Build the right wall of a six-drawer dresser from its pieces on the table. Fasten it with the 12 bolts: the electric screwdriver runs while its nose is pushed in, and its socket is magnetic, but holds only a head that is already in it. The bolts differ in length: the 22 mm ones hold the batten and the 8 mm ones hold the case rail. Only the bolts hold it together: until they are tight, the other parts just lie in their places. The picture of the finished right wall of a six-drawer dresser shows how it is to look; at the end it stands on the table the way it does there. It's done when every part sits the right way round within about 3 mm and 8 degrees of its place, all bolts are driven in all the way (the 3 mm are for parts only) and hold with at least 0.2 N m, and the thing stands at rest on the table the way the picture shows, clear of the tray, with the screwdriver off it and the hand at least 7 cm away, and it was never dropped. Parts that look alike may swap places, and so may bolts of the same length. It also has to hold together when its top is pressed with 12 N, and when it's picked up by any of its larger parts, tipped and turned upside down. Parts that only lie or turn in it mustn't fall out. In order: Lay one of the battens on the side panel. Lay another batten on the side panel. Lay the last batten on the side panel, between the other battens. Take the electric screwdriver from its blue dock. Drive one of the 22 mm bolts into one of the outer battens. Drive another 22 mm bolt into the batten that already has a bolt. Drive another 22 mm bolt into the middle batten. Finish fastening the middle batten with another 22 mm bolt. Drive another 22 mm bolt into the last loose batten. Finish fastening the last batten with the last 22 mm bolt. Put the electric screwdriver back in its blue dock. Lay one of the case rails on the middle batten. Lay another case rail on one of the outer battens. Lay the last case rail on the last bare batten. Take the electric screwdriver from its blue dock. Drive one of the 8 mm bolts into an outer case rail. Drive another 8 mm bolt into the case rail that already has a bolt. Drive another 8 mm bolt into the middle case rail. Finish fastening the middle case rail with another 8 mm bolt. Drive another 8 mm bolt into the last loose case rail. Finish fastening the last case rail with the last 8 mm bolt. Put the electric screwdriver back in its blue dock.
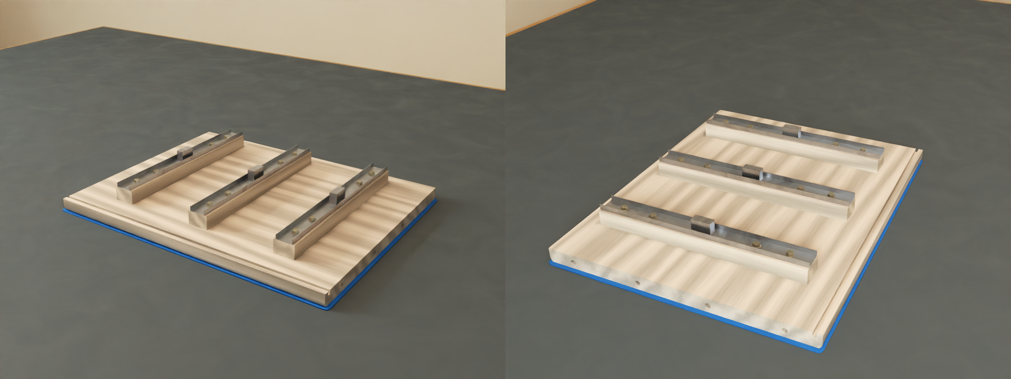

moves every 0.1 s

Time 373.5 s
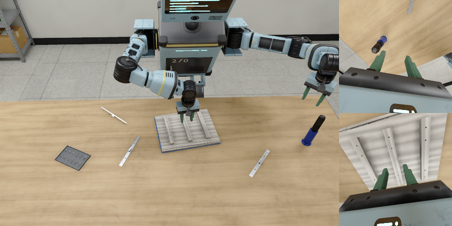C547 R524760479500600499402500481041e451681489 L665709464500600500421500561054e666684535

L538522486500455499500
L533522487499460499500
L526520490499468499500
L517517494500480499500e497501495
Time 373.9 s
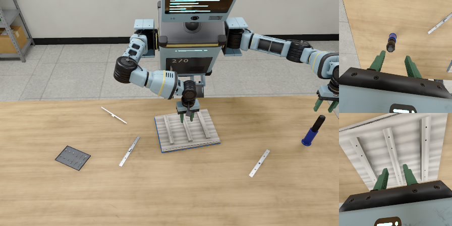C547 R524761479500600499402500481041e451681489 L679718459500600500400500506054e663686531

L509514496500490500500
L503507498
hold
L500500500
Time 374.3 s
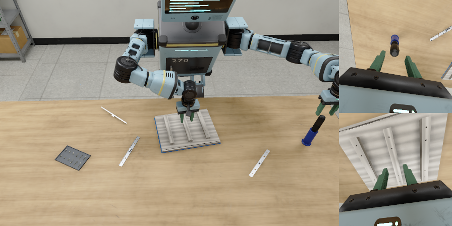C547 R524761479500600499402500481041e451681489 L681721458500600501400500497054e663686530

hold
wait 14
L500504500500499500488
L501515499500496500500
L502526499500494500500
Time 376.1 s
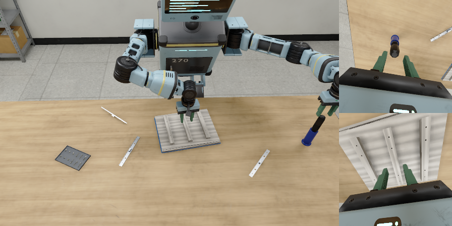C547 R524760479500600499402500481041e451681489 L682724457500600500400500495042e663687530

L502532500
L501533500499498500500
L500531500
L500527500
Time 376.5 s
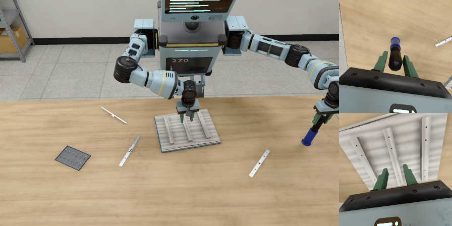C547 R524761479500600499402500481041e451681489 L682738457500600500400500491042e665693532

L500521500500500500500
L500514500
hold
hold
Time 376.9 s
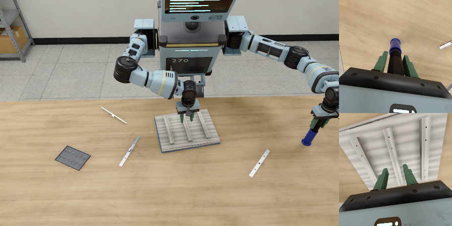C547 R524761479500600499402500481041e451681489 L682745457500600500400500491042e665695533

L500500500500500500460
L500500500500500500460
L500500500500500500468
hold
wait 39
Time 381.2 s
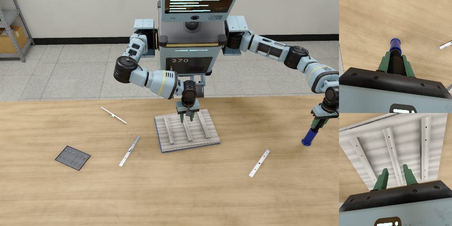C547 R524761479500600499402500481041e451681489 L682745457500600500400500491030e665695533

R500495500 L499492500
R500487501 L499482499
R500484501 L499467499
R500487501 L499458499e497482495
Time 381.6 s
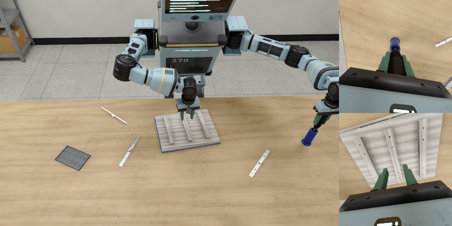C547 R524756479500600499402500481041e451679489 L682735457500600500400500491030e664693532

R499493500 L499456499
L499458499
R500499500 L500457500
L501456501
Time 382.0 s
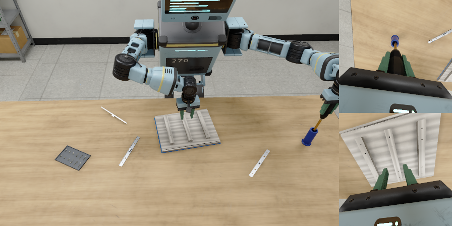C547 R524754479500600499402500481041e450678489 L682716457500600500400500491030e662685529

L501458501
L500462500
L500470499
L500478500
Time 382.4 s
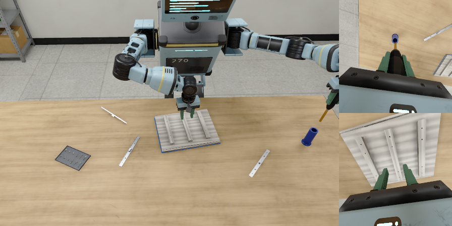C547 R524754479500600499402500481041e451678489 L682702457500600500400500491030e658677525

L500487501
L500494500
hold
hold
hold
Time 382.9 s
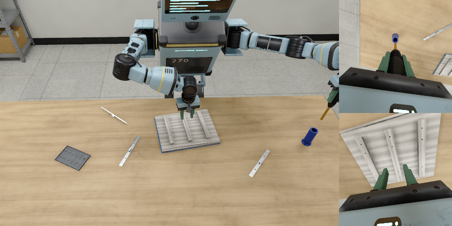C547 R524754479500600499402500481041e451678489 L682700457500600500400500491030e657675524

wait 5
B500497500
B500493500
B500489500
B500485500
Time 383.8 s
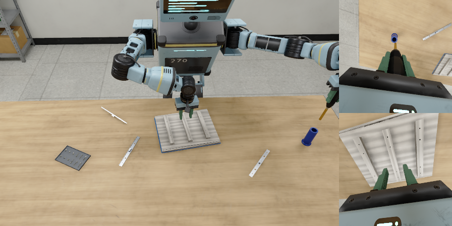C547 R522754479500600499402500481041e448678489 L680700457500600500400500491030e654675524

B500481500
B500477500
B500474500
B501471501
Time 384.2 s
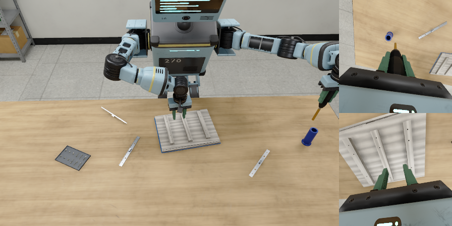C547 R512754479500600499402500481041e438678489 L670700457500600500400500491030e645675523

B501469501
B500466500
B500464500
B500463500
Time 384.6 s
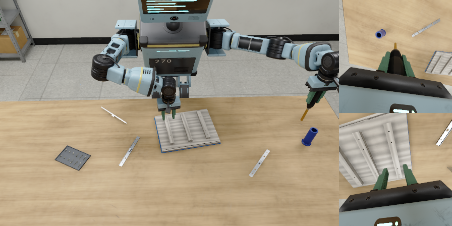C547 R498754478500600499402500481041e424678488 L656700456500600500400500491030e630675523

B500463500
B500462500
B501462501
B501462501
